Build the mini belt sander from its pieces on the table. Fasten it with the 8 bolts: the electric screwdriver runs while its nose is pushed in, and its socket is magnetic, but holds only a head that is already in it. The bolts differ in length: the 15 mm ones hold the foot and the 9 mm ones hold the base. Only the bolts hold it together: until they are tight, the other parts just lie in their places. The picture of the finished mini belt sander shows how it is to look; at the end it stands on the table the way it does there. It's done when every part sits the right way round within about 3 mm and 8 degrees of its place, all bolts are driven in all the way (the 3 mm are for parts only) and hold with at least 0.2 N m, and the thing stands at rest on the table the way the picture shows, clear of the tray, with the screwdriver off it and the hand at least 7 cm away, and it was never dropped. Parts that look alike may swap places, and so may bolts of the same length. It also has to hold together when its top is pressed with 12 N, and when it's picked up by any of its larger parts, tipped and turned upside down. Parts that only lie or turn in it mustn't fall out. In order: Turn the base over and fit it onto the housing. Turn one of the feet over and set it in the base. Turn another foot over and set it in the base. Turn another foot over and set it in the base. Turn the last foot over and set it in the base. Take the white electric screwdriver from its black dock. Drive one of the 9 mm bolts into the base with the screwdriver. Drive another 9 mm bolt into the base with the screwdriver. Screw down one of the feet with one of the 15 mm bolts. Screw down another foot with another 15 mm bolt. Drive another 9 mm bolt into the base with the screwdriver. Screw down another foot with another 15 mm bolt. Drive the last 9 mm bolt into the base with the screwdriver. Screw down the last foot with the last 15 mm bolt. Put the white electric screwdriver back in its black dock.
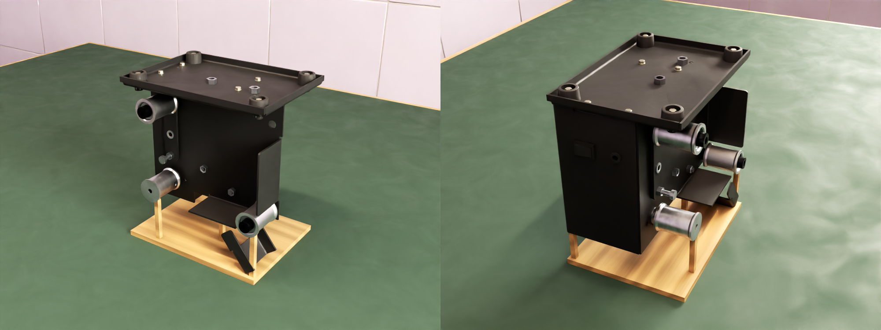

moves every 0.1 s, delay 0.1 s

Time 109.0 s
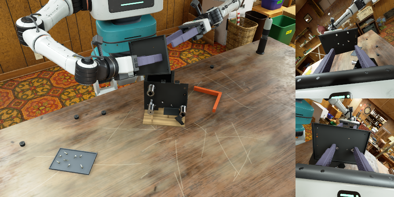C538 R511623462568530567572458445064e409597468 L526622486424520438451544575049e612610594

R508511507487497511500 L537517530507505486500
R508511507486497511500 L537517531508505485500e496481530
R509512506486498512500 L538517531508504485500
R509510506487498512500 L538517532508504485500
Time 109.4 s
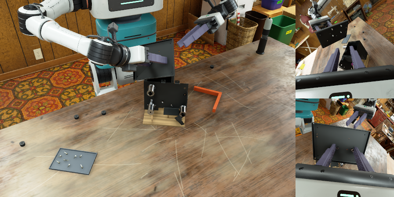C538 R514628465559552562581461456064e412589467 L540628498427540446464545582036e611602605

R508510507487497511500 L537517532507505485500e493488522
R508510506487497511500e518476504 L536521533507505485500
R509510506487497512500 L533524534508504485500e492490519
R509508506486497511500 L528527535508504485500
